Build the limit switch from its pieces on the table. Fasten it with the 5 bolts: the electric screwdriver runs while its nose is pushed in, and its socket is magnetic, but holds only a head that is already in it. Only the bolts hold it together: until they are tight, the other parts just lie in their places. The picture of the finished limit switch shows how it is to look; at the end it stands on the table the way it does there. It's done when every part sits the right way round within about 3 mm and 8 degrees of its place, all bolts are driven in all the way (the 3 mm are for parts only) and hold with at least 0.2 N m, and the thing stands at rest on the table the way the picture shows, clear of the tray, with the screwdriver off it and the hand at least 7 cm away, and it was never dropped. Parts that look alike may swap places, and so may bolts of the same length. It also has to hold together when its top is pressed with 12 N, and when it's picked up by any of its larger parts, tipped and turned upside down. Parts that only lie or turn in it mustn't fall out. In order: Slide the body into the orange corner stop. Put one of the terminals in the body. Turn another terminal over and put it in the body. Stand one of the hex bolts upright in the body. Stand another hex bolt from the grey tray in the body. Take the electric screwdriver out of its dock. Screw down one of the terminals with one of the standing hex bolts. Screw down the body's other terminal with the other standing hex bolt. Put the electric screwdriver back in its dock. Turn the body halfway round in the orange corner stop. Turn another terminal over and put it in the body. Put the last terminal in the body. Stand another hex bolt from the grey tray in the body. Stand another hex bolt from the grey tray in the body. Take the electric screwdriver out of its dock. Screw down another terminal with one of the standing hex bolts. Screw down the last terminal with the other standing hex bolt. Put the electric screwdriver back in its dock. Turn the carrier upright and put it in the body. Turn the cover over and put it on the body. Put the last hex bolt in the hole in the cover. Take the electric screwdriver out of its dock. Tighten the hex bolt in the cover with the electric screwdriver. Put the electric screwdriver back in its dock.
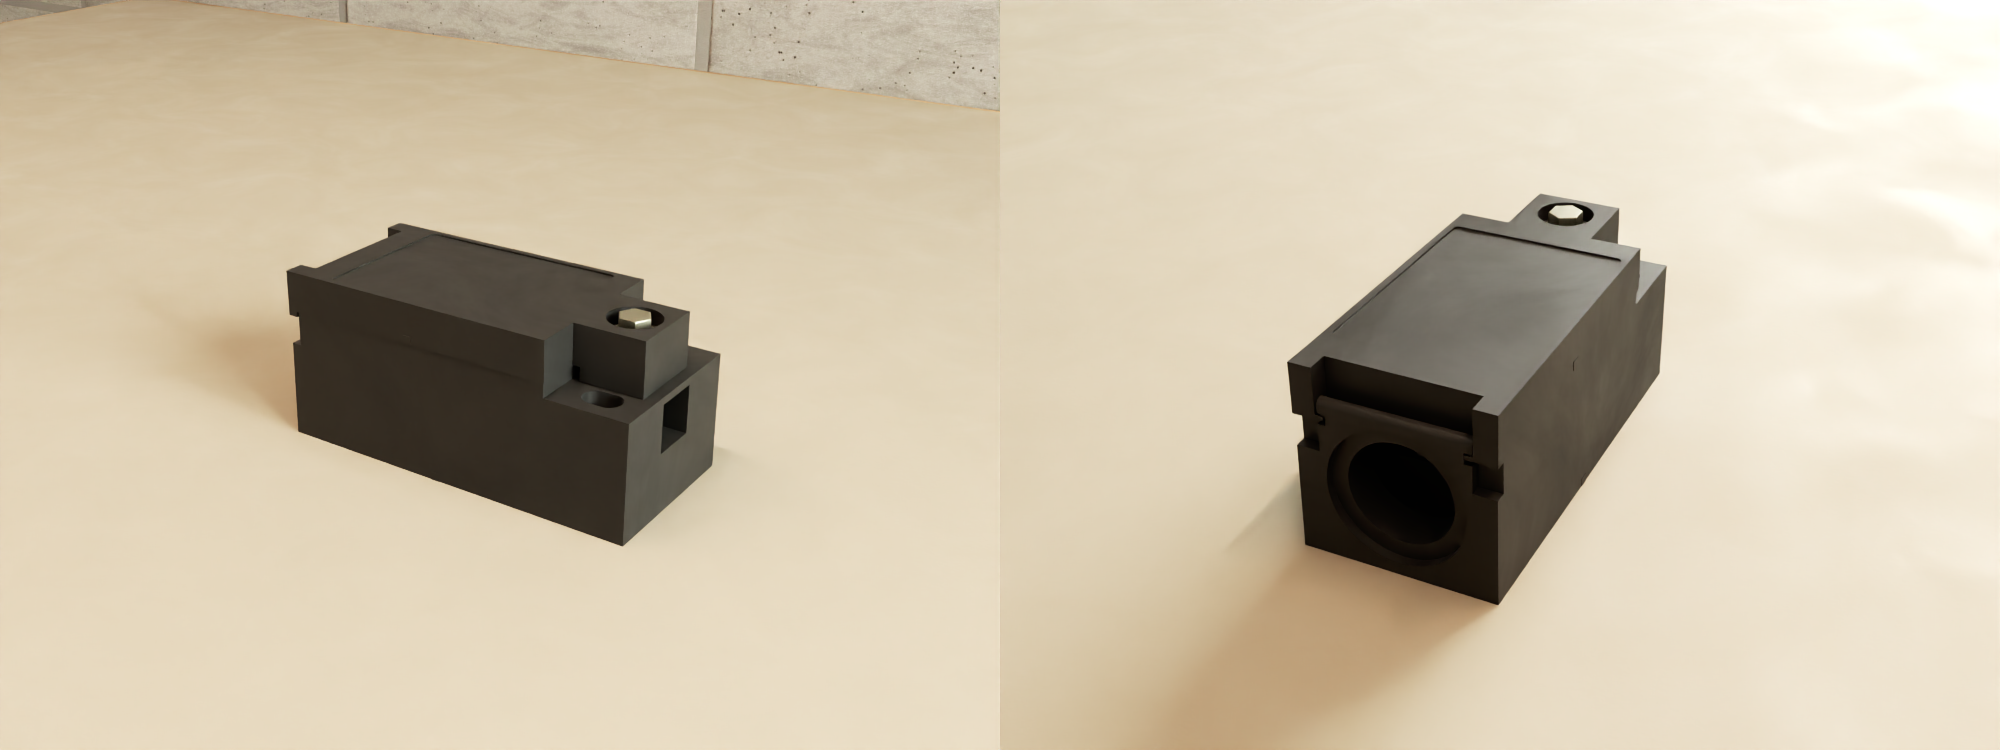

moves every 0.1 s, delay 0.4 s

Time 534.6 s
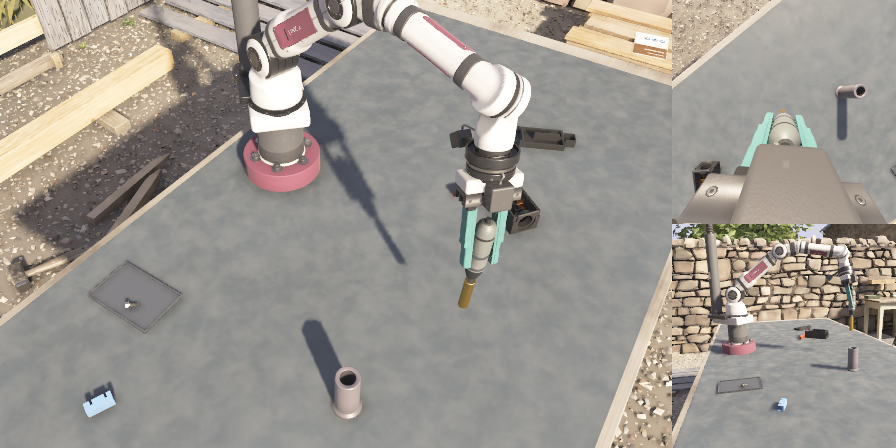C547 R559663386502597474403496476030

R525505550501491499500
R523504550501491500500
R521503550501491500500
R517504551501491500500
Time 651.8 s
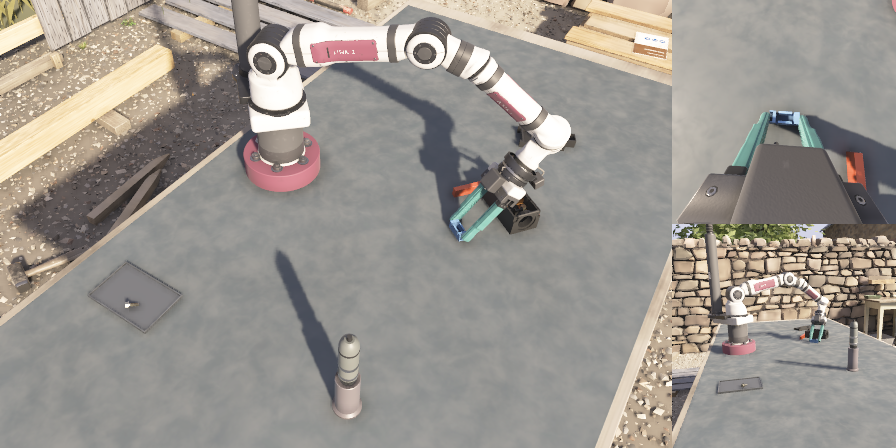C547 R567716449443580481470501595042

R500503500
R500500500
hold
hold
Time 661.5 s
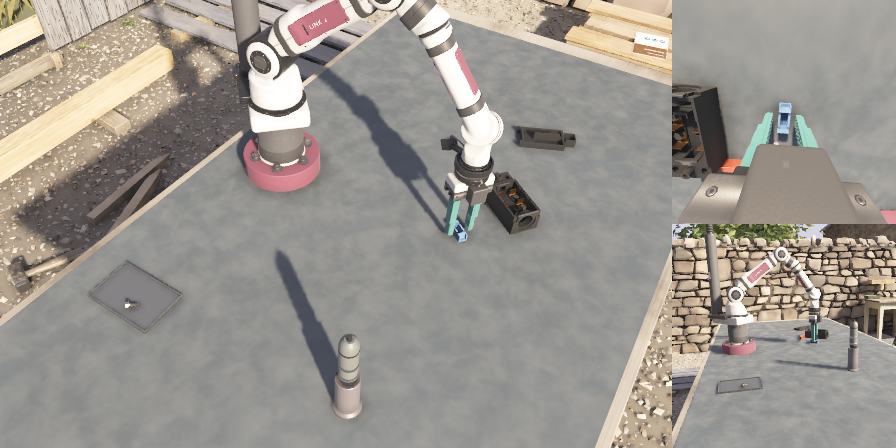C547 R567716448499600499405498468028

R500495500
R504490500
R510483501500500499500
R519478504499500498500
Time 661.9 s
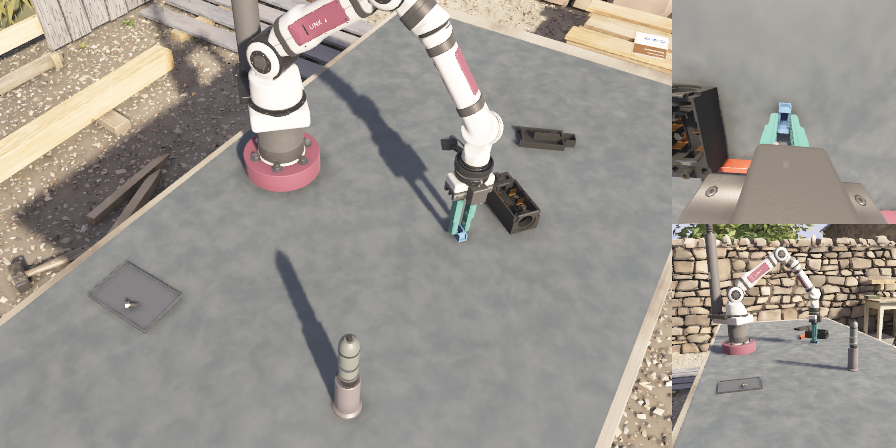C547 R567716448499600499405498468016

R529477509499500497500
R537478515499500497500
R541483521
R540490526
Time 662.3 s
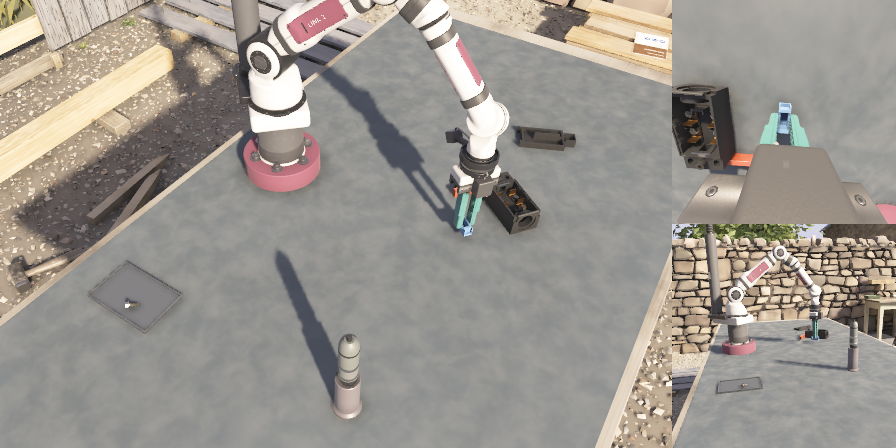C547 R570710449499600498405499468016

R533497529501500501500
R524502528502500502500
R515504521
R508503513501500501500
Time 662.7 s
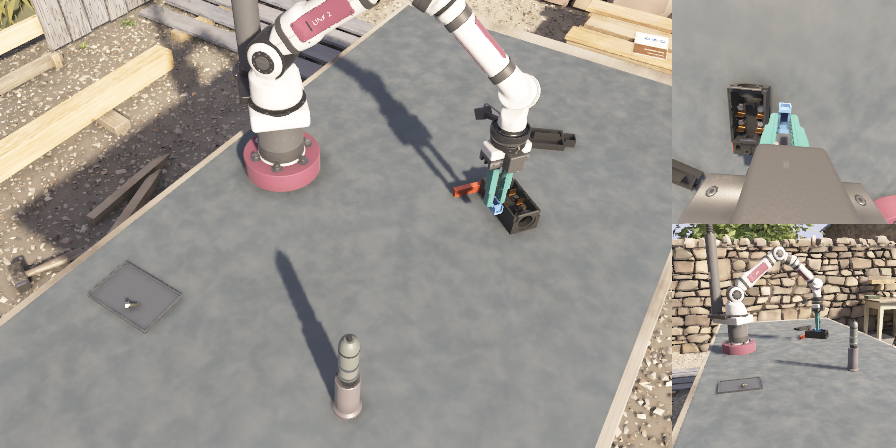C547 R586702456502600497405500468016

R504501506
hold
R500501500
hold
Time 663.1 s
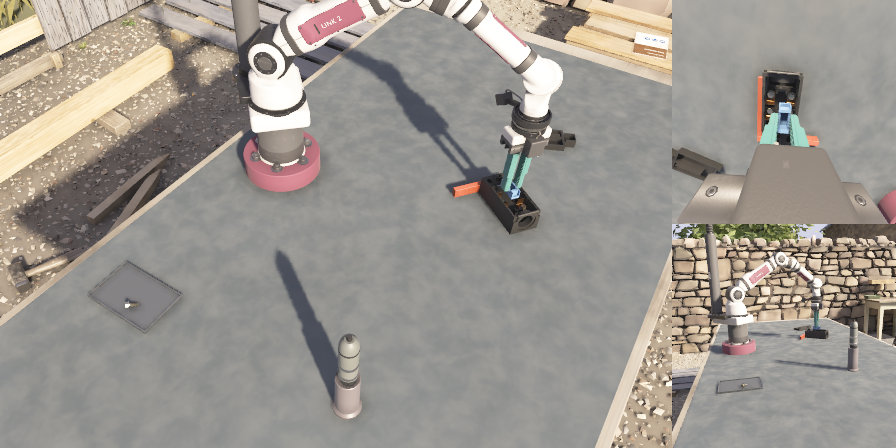C547 R594702466499600498405499469016

hold
hold
hold
hold
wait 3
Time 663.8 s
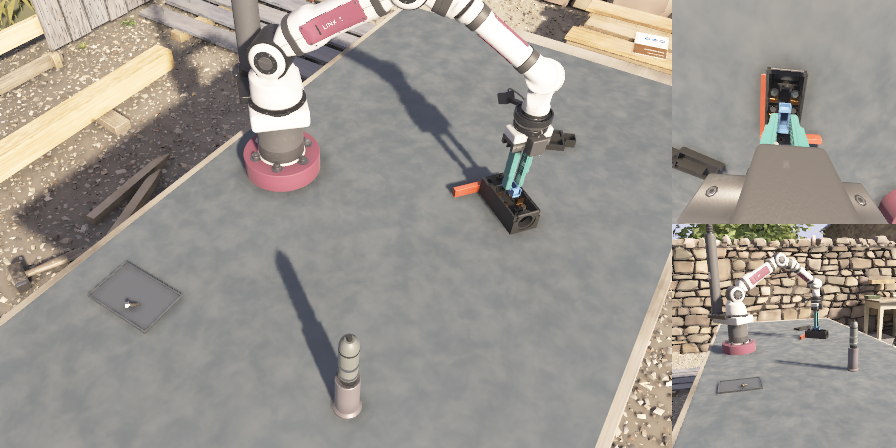C547 R595703467499600498405498469016

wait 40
R500502500
R500511500
R500519501500500499500
R500518501
R500510500
hold
hold
hold
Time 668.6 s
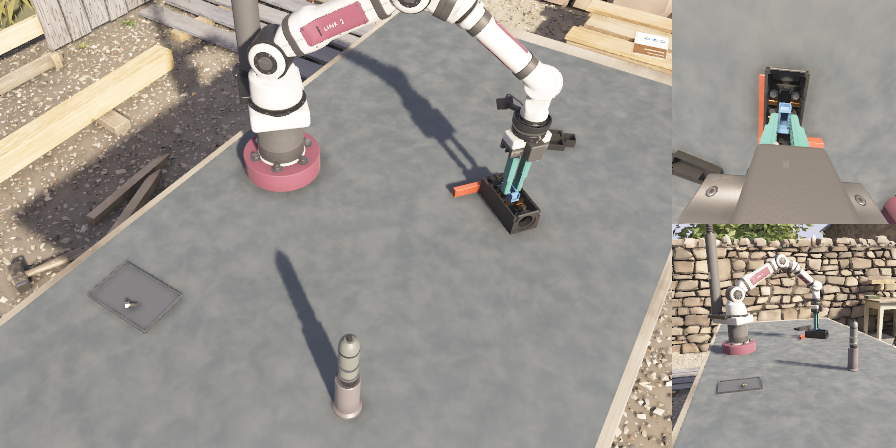C547 R595707467499600498405498469016

hold
hold
hold
hold
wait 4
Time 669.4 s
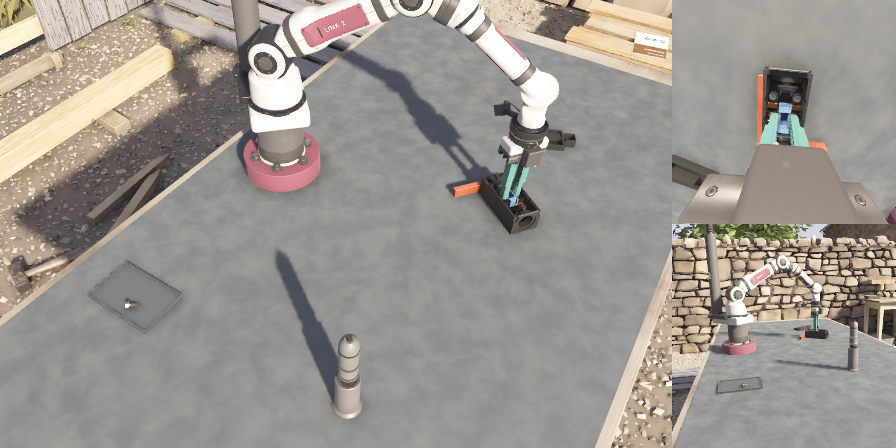C547 R595709467499600498405499469016

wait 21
R500502500
hold
R500502500
R501501501
hold
hold
R501500500
R501501500
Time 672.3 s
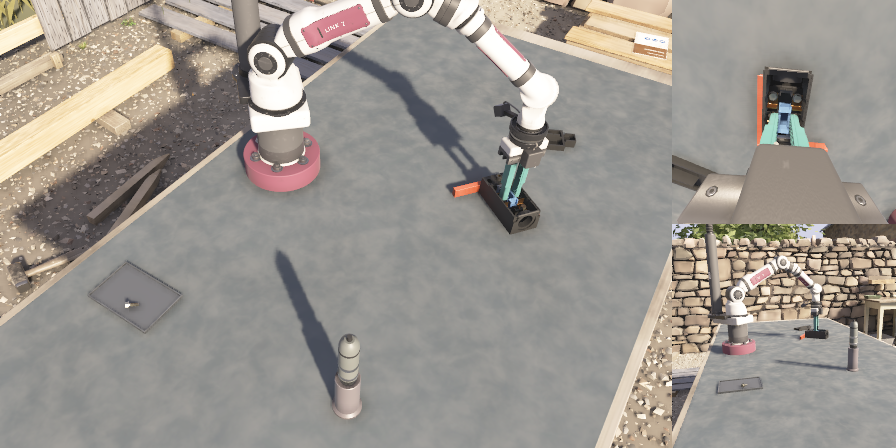C547 R595710467499600498405499469016

hold
R500501500
hold
hold
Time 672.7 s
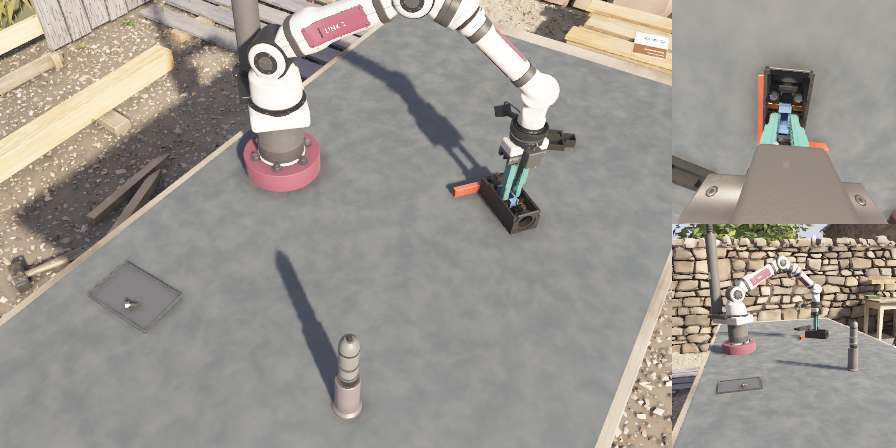C547 R595710467499600498405499469016

R500502500
hold
R499501500
hold
hold
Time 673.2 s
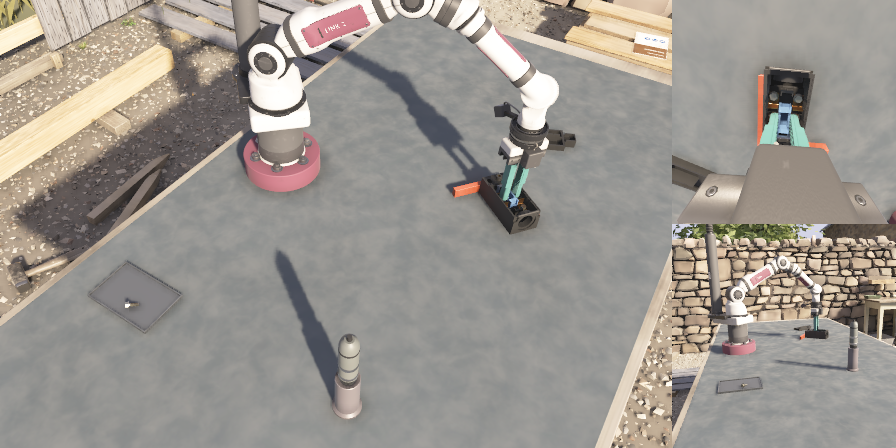C547 R595710467499600498405499469016

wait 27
R500500500499500500515
R500500500499500500509
R501500500500500500500
hold
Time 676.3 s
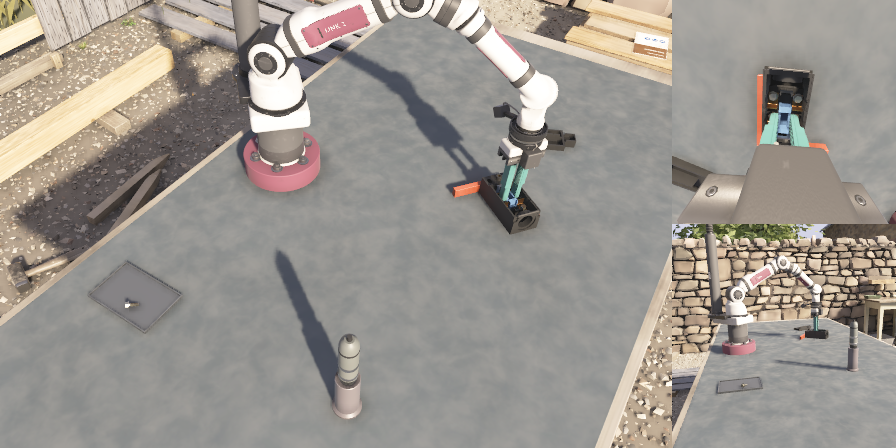C547 R595711467500600498405499469016

hold
hold
hold
R500497500
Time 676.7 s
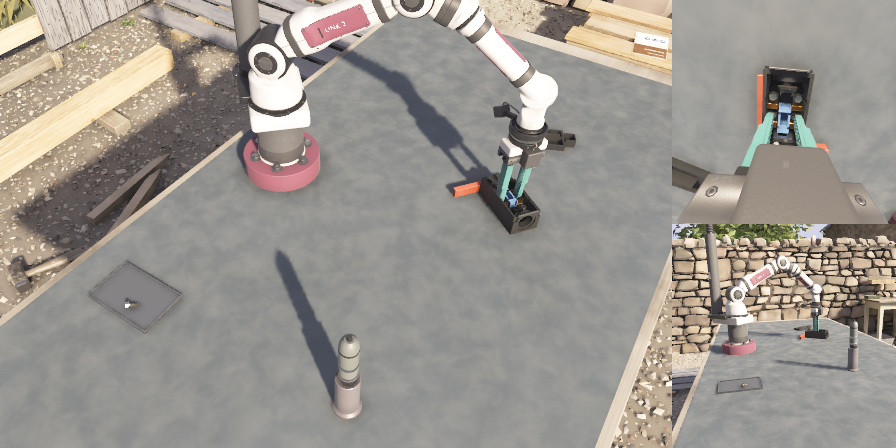C547 R595711467499600498405499469025

R500491500
R500486500
R500483500
R500486500
R500493500
hold
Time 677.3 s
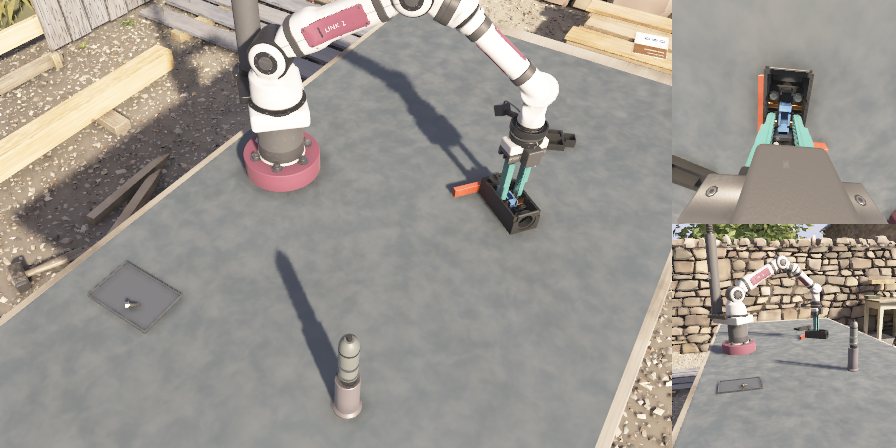C547 R595709467500600498405499469025

hold
hold
R500500500
hold
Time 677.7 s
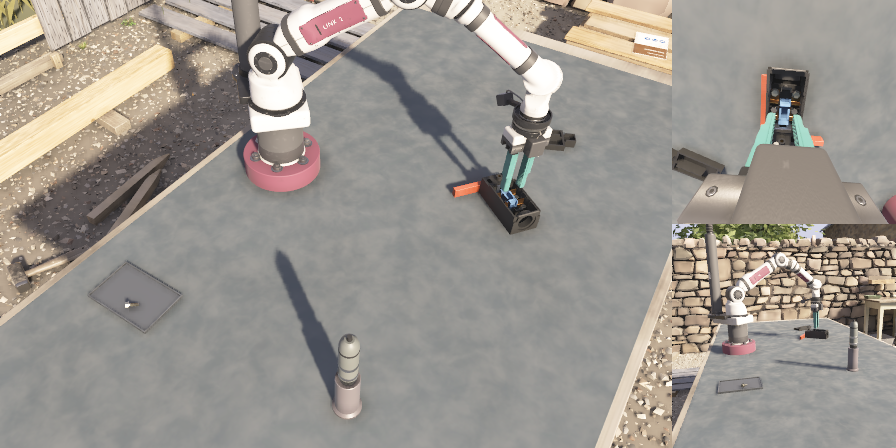C547 R595704467500600498405499469025

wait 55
R505499502499497499500
R511497506498494497500
R518496513496489495500
R525496519493484493540
R532495528492479491540
R536494535492476490540
R536496541492474490540
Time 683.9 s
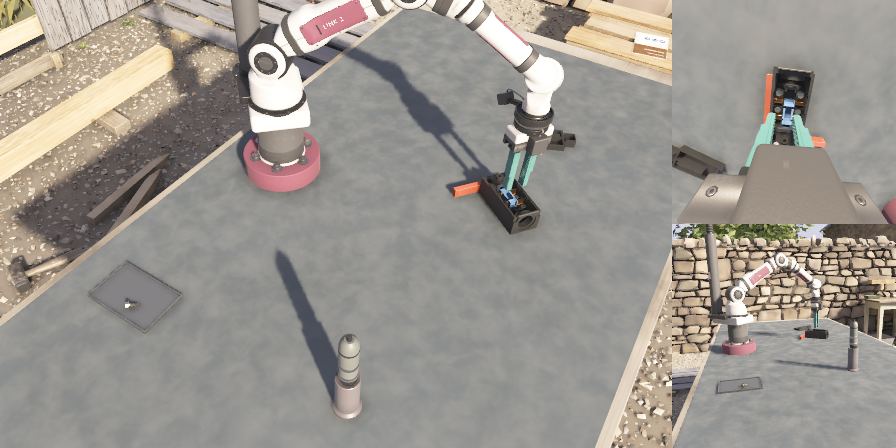C547 R598703468502600496406500465025

R533500545492474490537
R528503547493475490500
R524505549493475491500
R521508550494476493500
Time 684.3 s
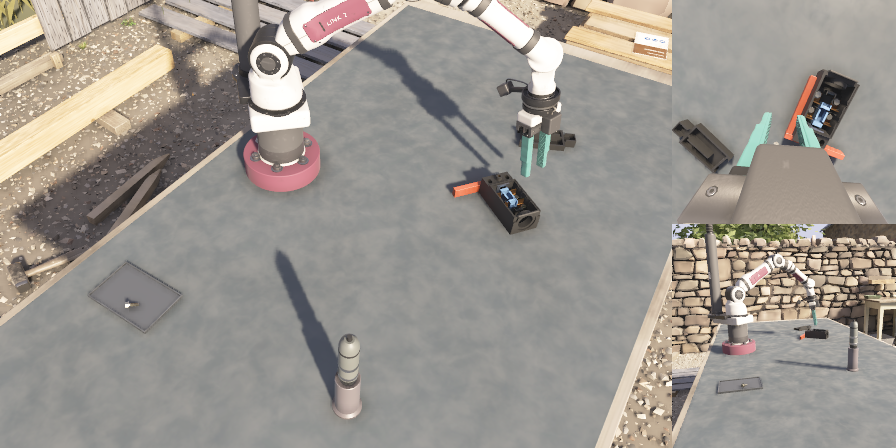C547 R610701479515598488421505439043

R518511550495477494500
R512512546496479494500
R506512539497482495500
R503510529498487497500
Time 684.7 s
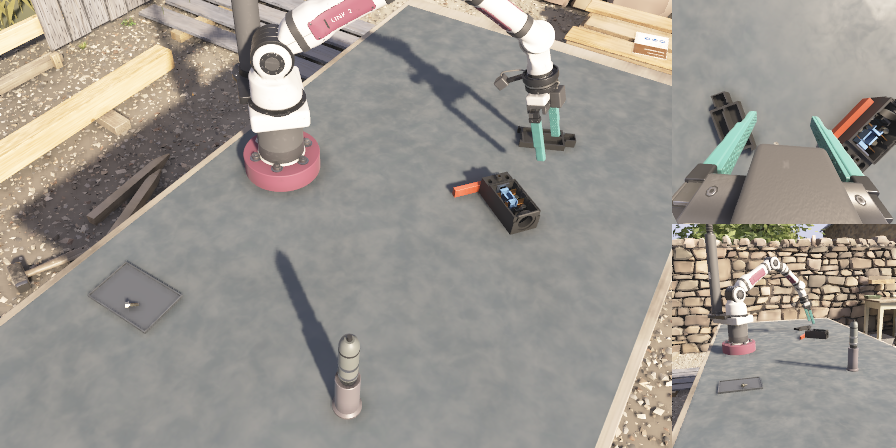C547 R623702499532594485449504414080

R502507520499492498500
R501504510499496499500
hold
hold
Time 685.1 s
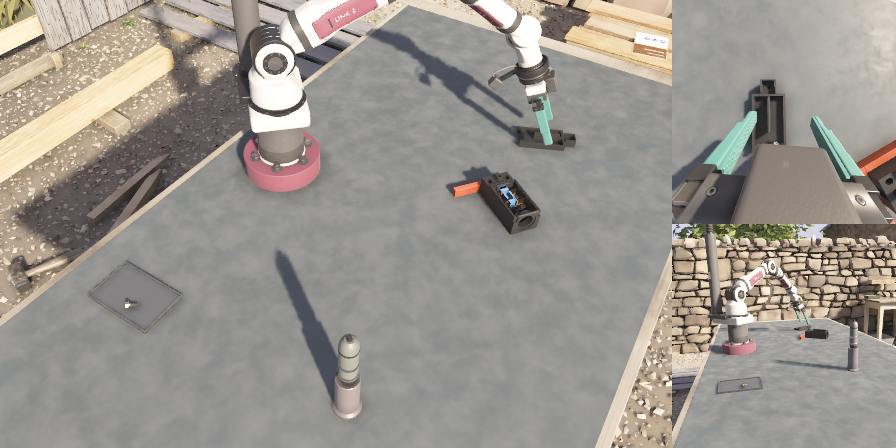C547 R628707518543590490477500403080

hold
hold
hold
hold
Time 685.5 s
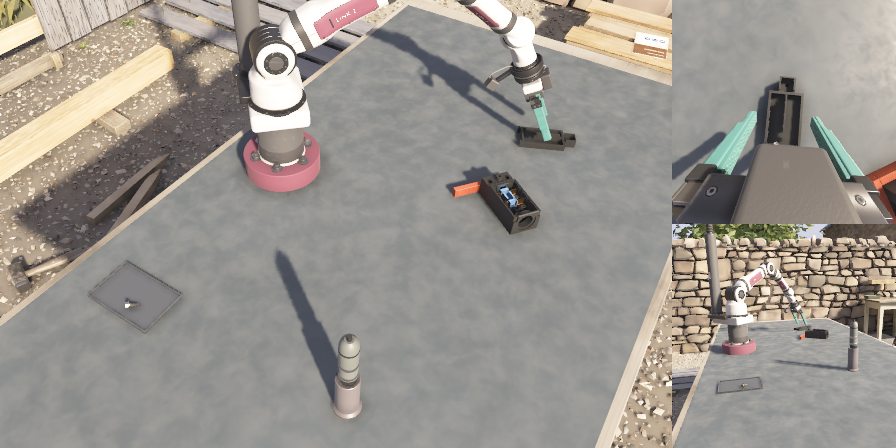C547 R629709523545589492484499401080

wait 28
R502505500
R506516498
R508524497
R505520498501501500500
R502509499
R501502500500500500500
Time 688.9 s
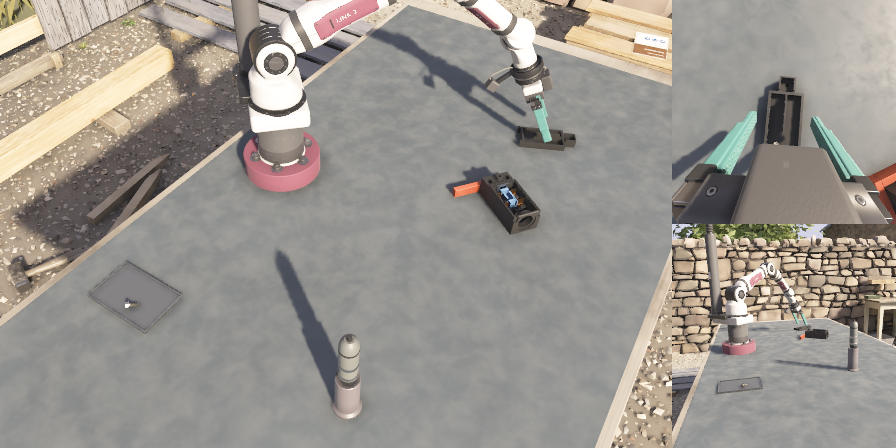C547 R629710523545589492484499401080

hold
hold
hold
hold
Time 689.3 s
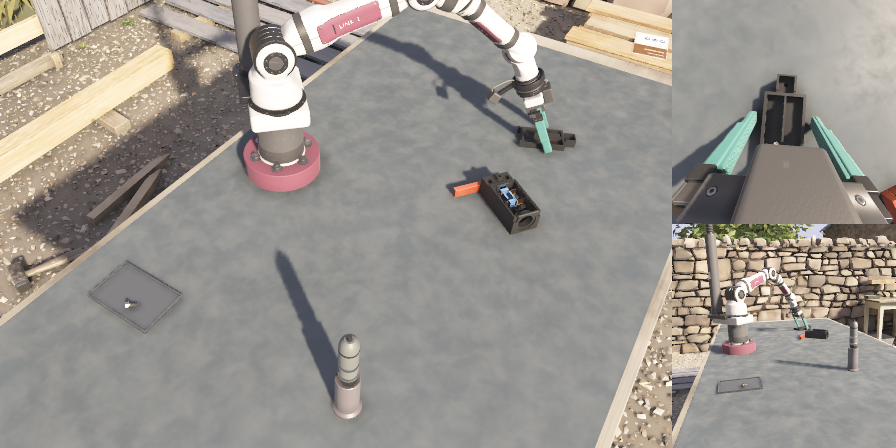C547 R631717522544589492483500401080

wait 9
R500500500500500500460
R500500500500500500460
R500500500500500500460
R500500500500500500460
R500500500500500500490
R499498500500500500490
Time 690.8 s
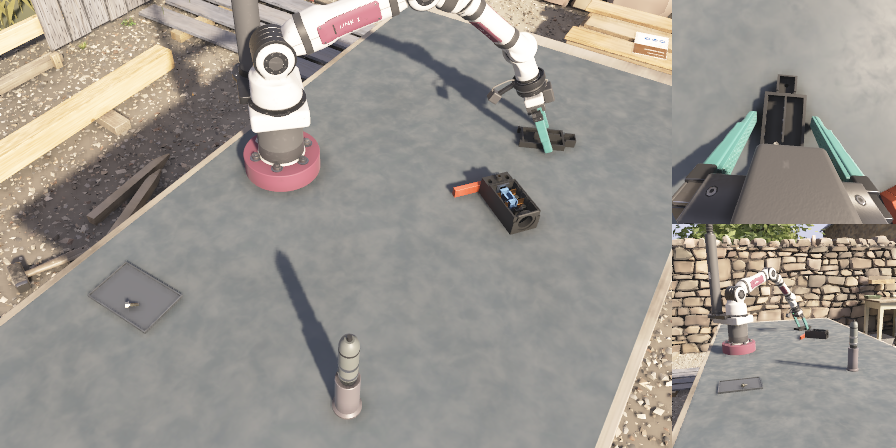C547 R631717522544589492484499401076

R499494499500500500490
R496489495500502501500
R491485490501504504500
R482482483502506507500
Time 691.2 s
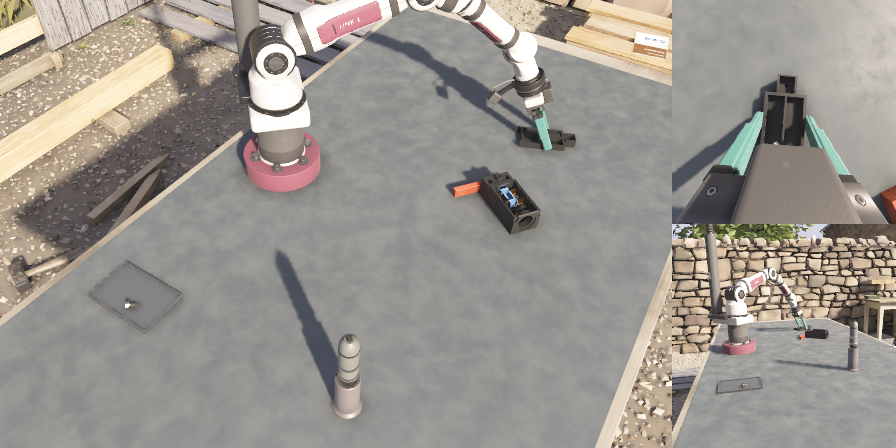C547 R631717522544589492484499401060

R472481476502509510500
R463483471503512513500
R457487469504515516500
R451489472507516519500
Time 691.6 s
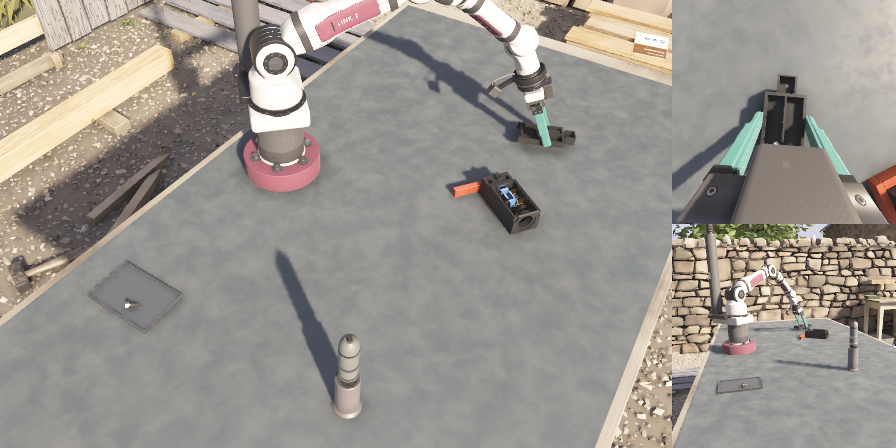C547 R628712520541591491480500402060

R445491476509517521500
R442492482511518522500
R440493489514519524500
R442493498518519525500
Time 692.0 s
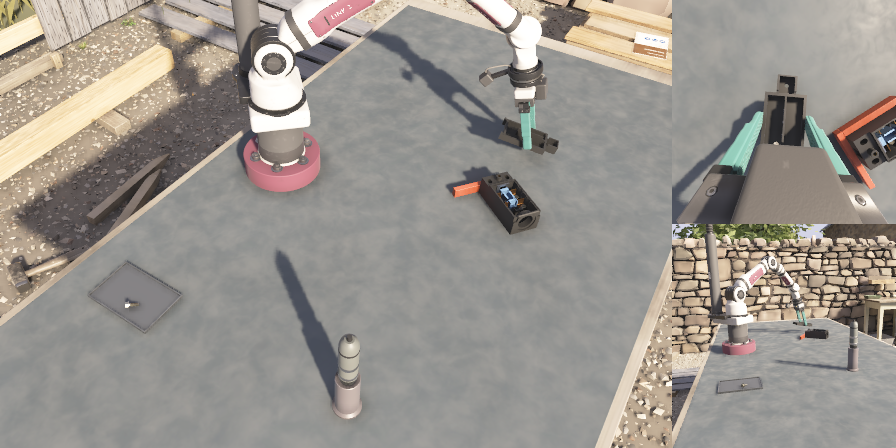C547 R612705508522597491462500407060

R446493506521519526500
R455494512524519526500
R465495515526520525500
R478496516527520522500
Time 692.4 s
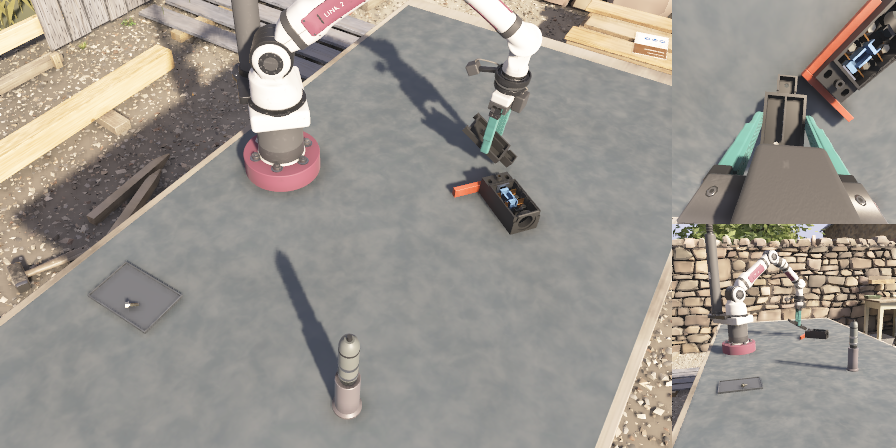C547 R588702501492599508439501421060

R489497515528519519500
R500500511526518515500
R507502506523516511500
R509503502517512507500
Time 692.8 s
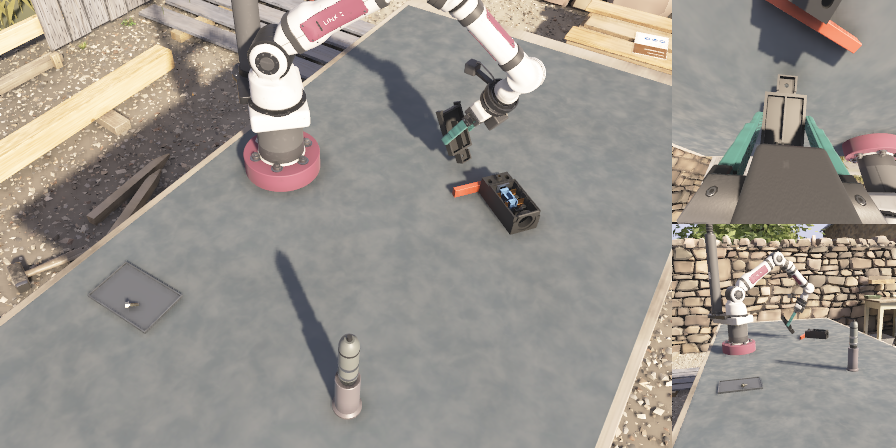C547 R571700506467582546419500441060

R508503500511508504500
R505502500506505502500
R502501500
hold
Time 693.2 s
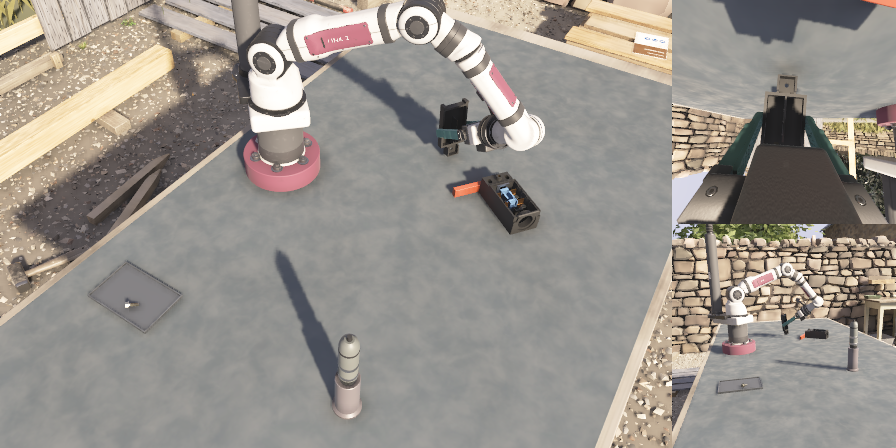C547 R571700510468553578407500462060

hold
hold
hold
hold
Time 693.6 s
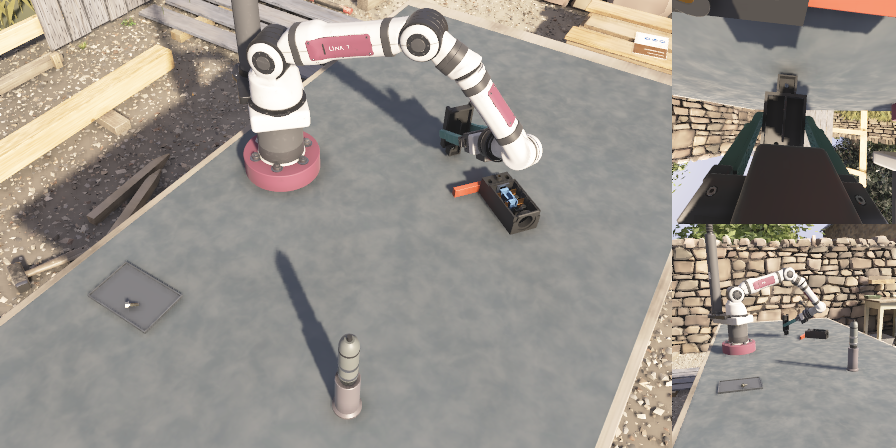C547 R573700510471546584405500468060

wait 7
R500501500
R501503500
R501505500500500501500
R501505500
R501504500
R500503500
R500502500
R500502500
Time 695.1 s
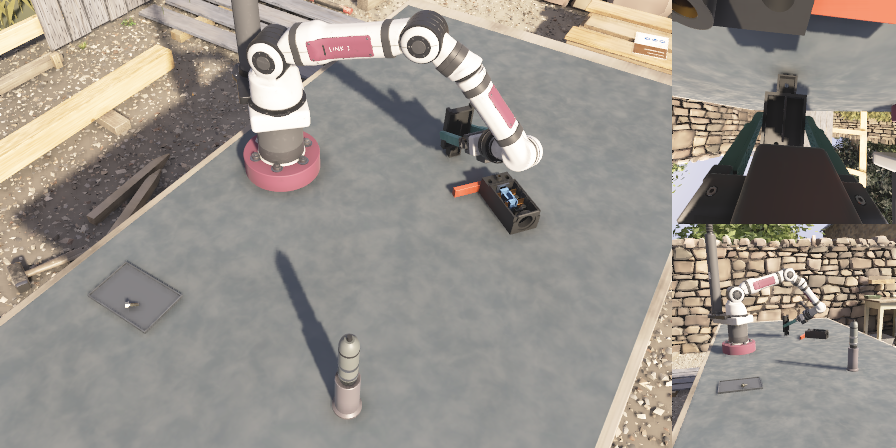C547 R573702510471546584405499468060

R500502500
R500500500
hold
hold
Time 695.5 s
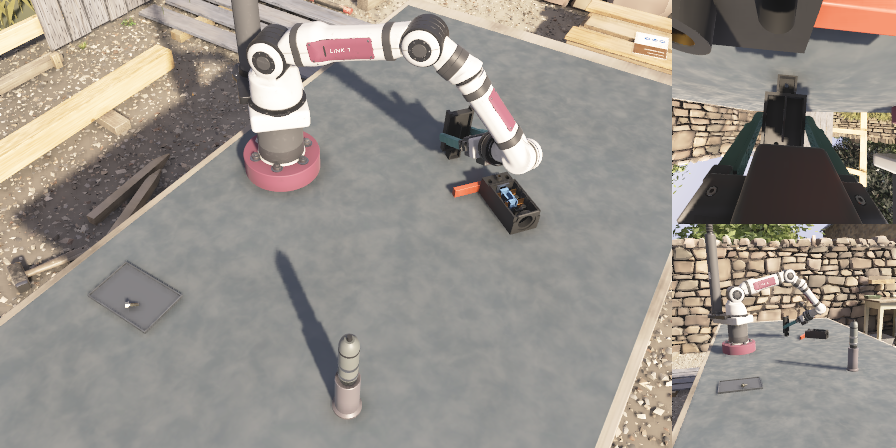C547 R573703510471546584405499468060

hold
hold
hold
hold
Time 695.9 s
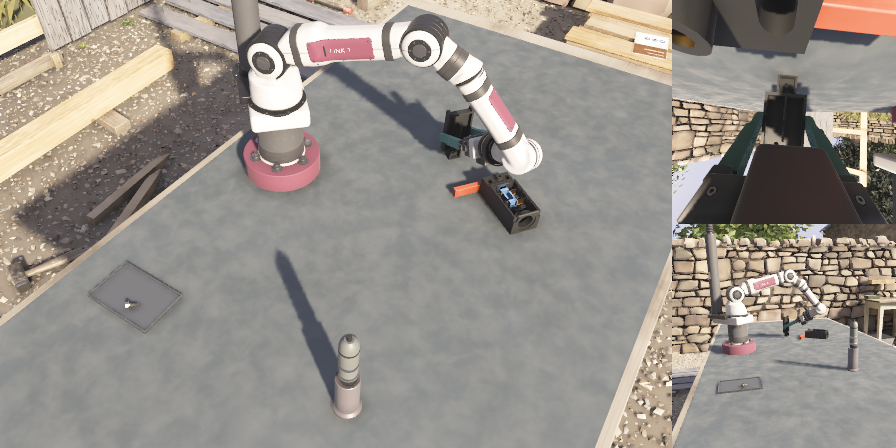C547 R573703510471546584405499468060

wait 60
R500500501500500500520
hold
hold
hold
hold
R500500500498500499500
R500500500495500498500
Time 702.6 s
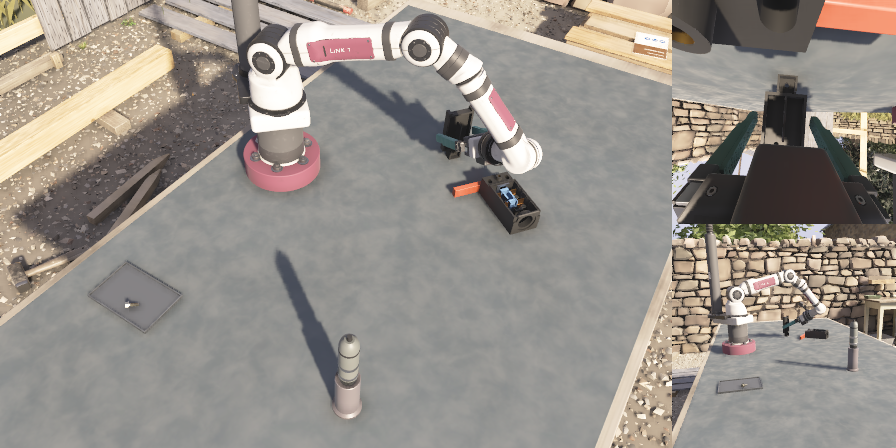C547 R573703511471546584405499468080

R500500500492499497500
R499500500488499497500
R499500500485500496500
R500501500482500494500
R500501500481499494500
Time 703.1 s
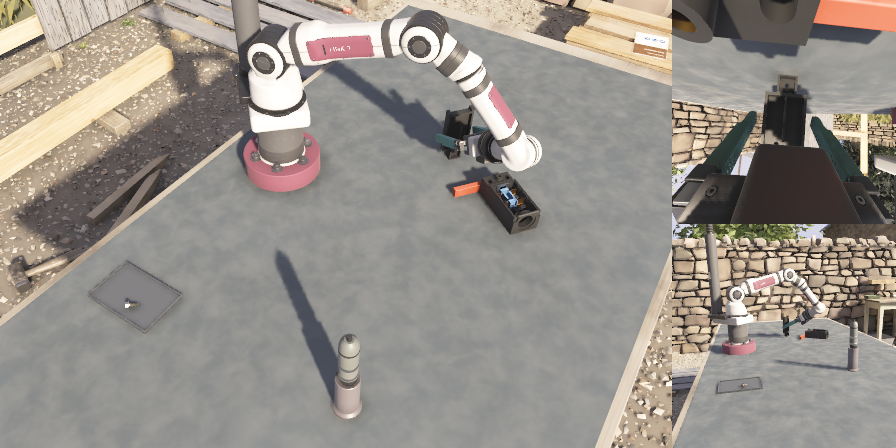C547 R573703511472549583405499468080

R500500500481500494500
R500499500481500494500
R499499500481500494500
R499500500481499494500
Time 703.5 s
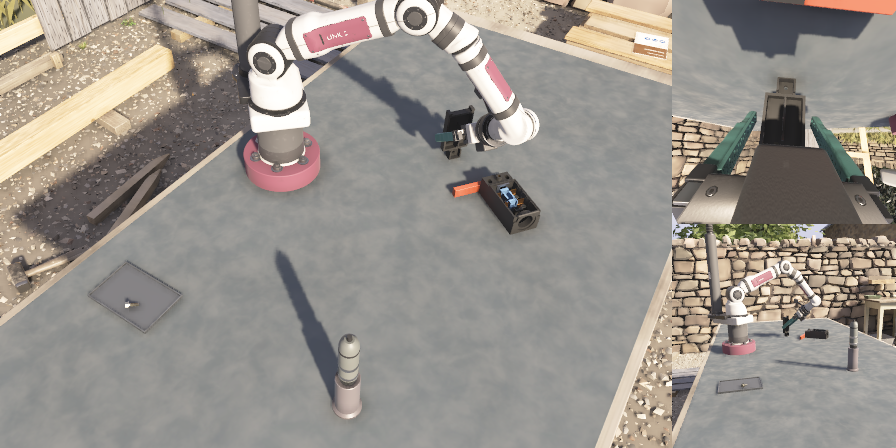C547 R573703511475567570405499468080

R500500501481499495500
R500499500481500495500
R500499500481500494500
R499500500481500494500
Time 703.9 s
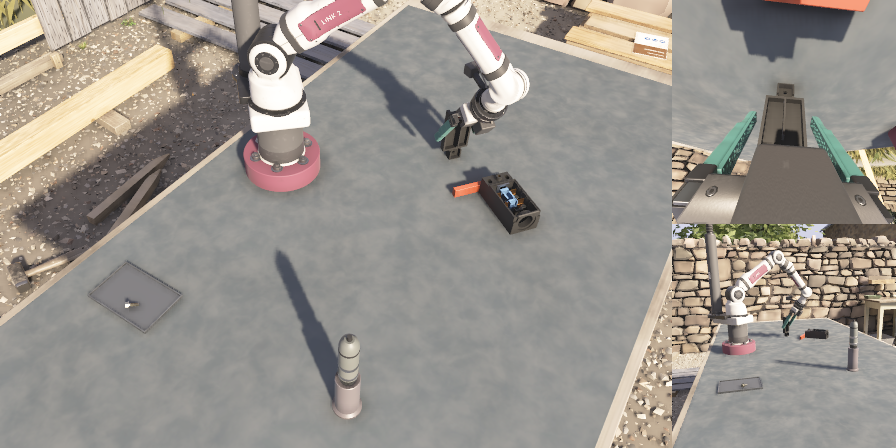C547 R573703510482585549405498468080

R499500500482500494500
R499499500482499494500
R499499500481499495500
R500499500481500495500
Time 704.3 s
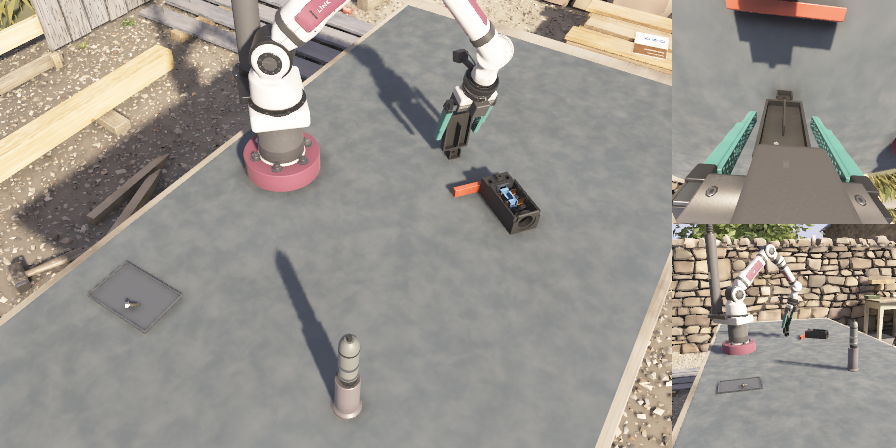C547 R573703510490597523405498469080

R500500501482500494500
R500500501482500494500
R500500501482500494500
R500500500481500494500
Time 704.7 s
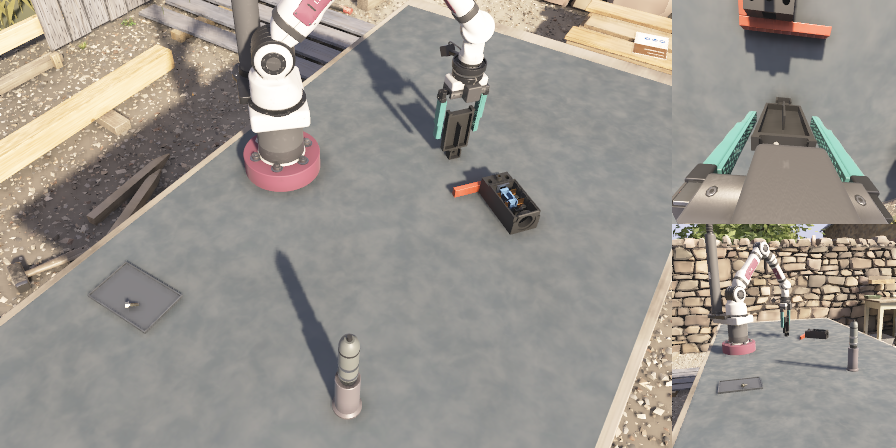C547 R572703510498600496405497468080

R500500500481500494500
R501499501481500493500
R502499501482500493500
R501500501482499493500
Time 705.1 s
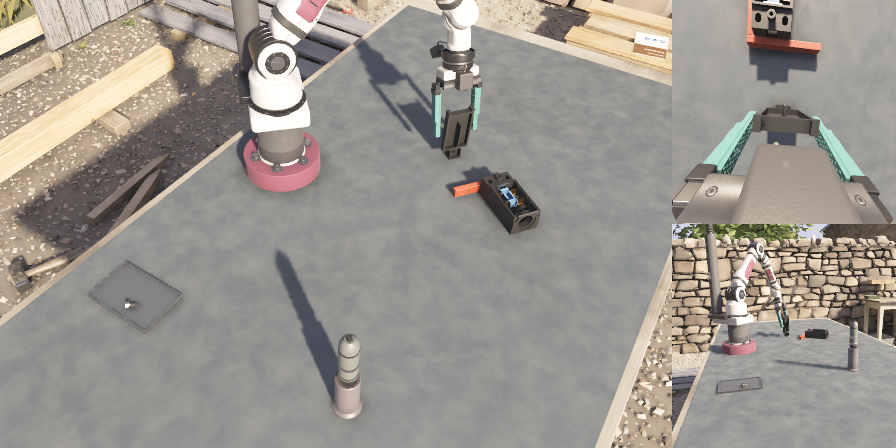C547 R572703511507595470405497469080

R501500500481499494500
R501500500481500494500
R501500500481500493500
R500499501481499493500
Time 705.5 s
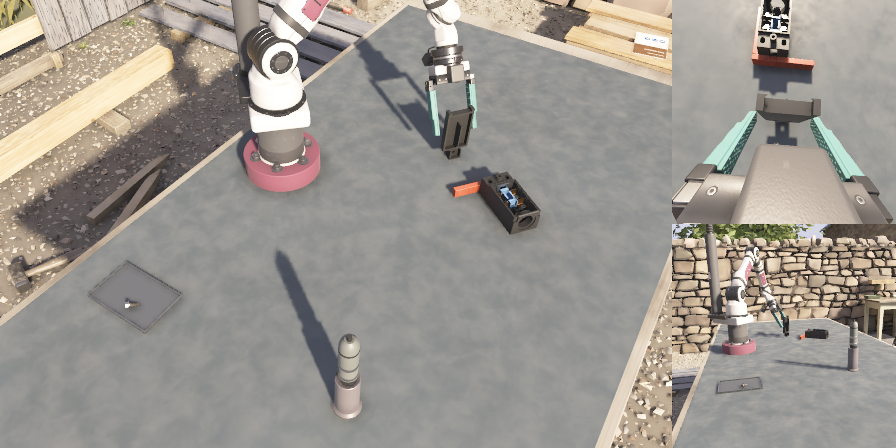C547 R573702511515583446405498470080

R500499501482499494500
R500499501484500494500
R500500501485500495500
R499500501489500496500
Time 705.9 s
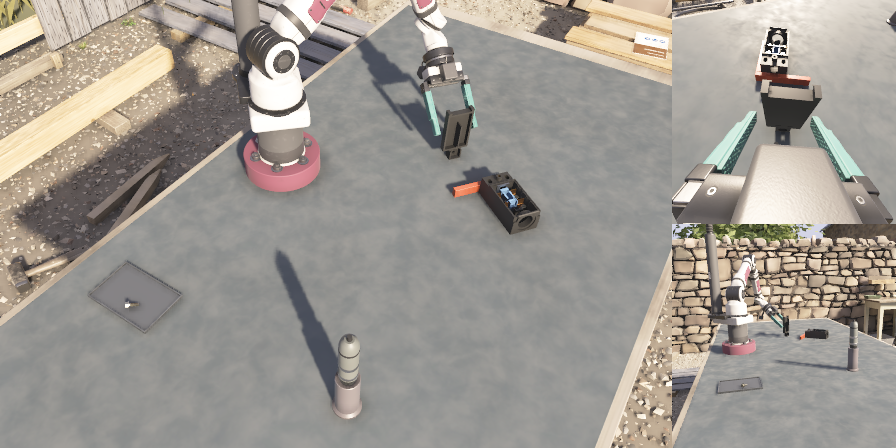C547 R573702511522563426405498470080

R499500500493500497500
hold
hold
hold
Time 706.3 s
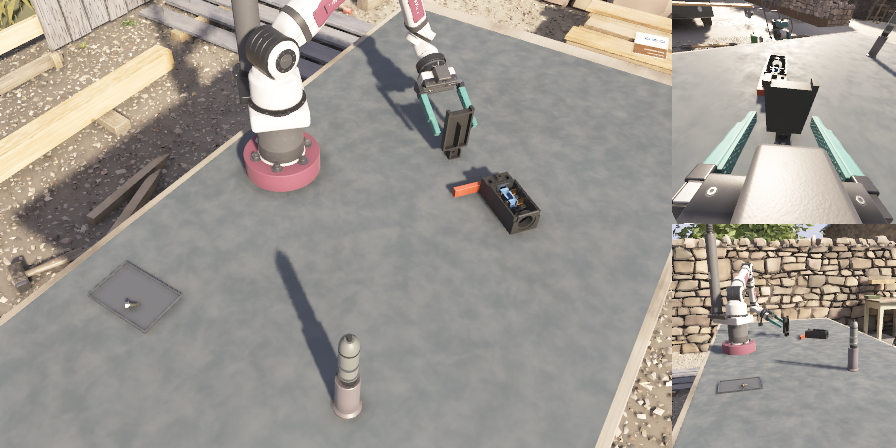C547 R573702512527541413405499470080

hold
hold
hold
hold
hold
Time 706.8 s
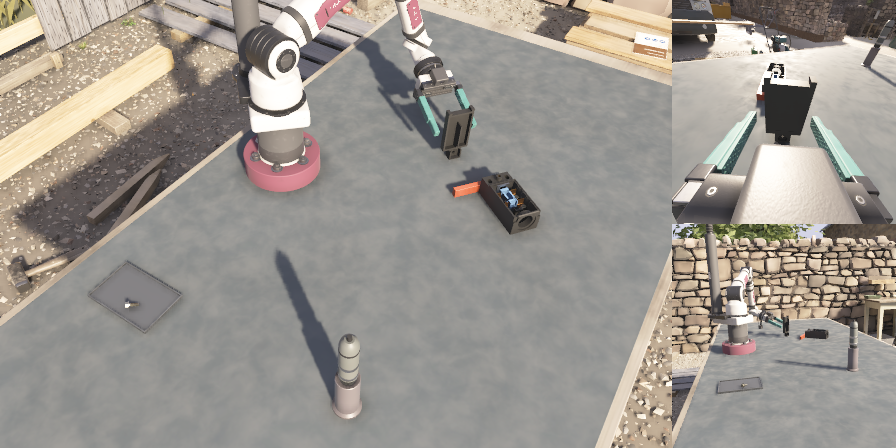C547 R573702512528535410405500470080

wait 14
R500502496499499500500
R501505492
R501505492500499499500
hold
hold
hold
hold
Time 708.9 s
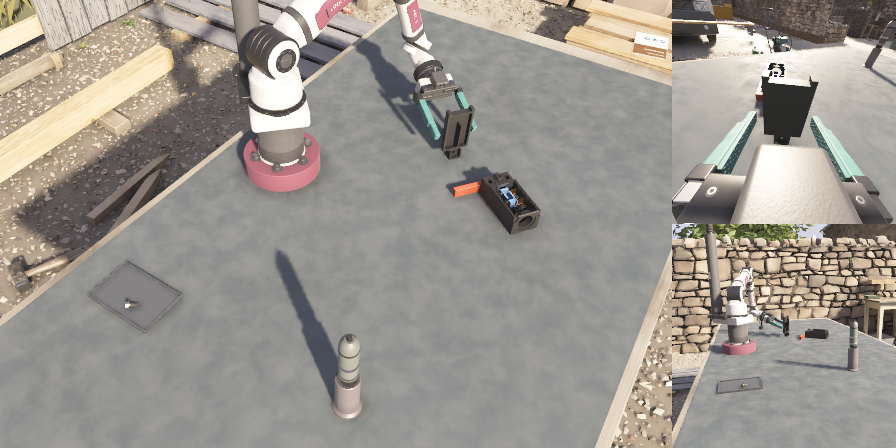C547 R573703510529534410405499469080

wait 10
R500500499500500500460
R500500499500500500460
R500500500500500500460
R500500500500500500490
R500500500500500500490
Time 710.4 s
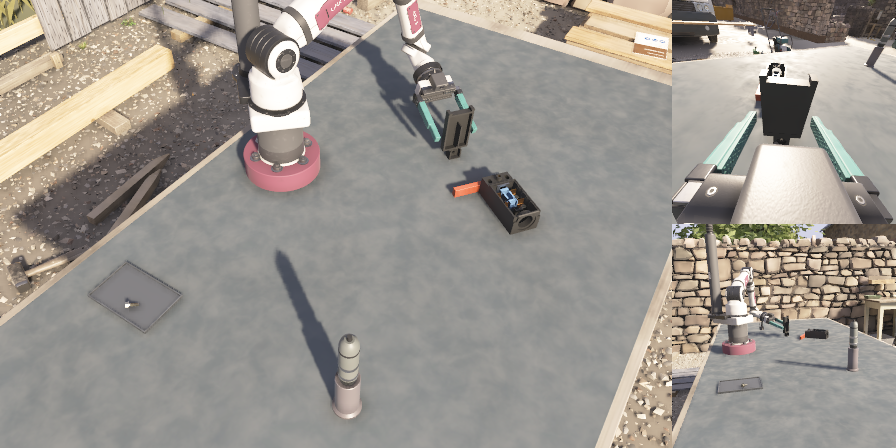C547 R573703509529534411405500469080

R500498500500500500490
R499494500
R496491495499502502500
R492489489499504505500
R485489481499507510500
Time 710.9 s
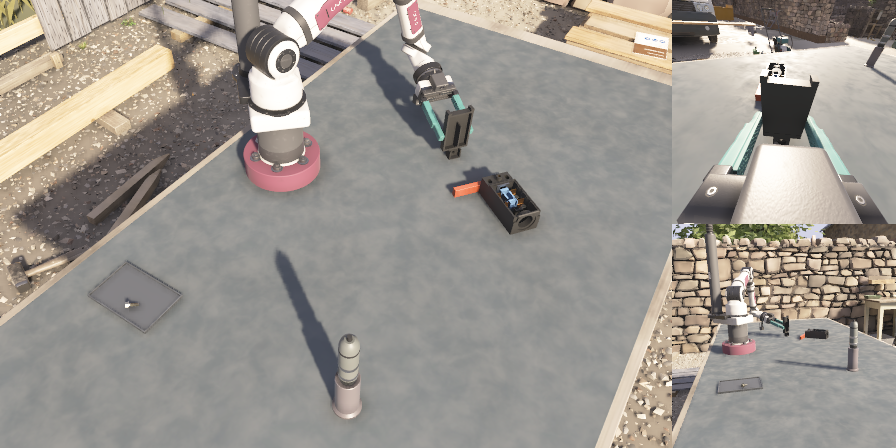C547 R573703509529534411405500469060

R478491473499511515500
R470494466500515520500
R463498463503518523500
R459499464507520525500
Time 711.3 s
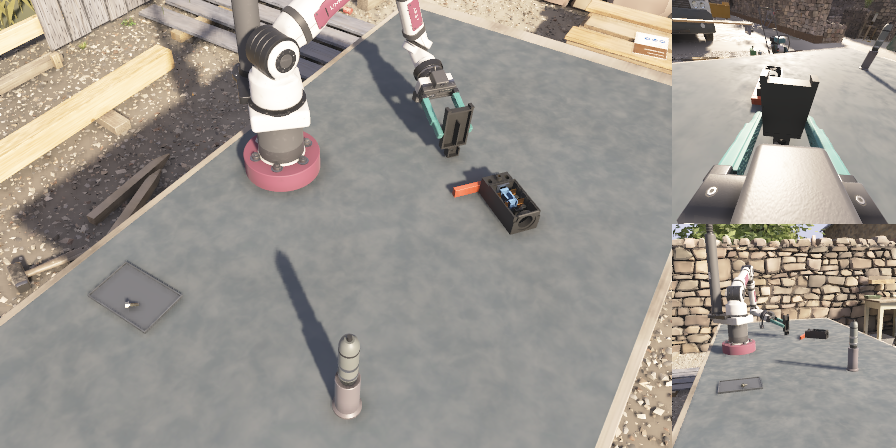C547 R571700507526535410404497471060

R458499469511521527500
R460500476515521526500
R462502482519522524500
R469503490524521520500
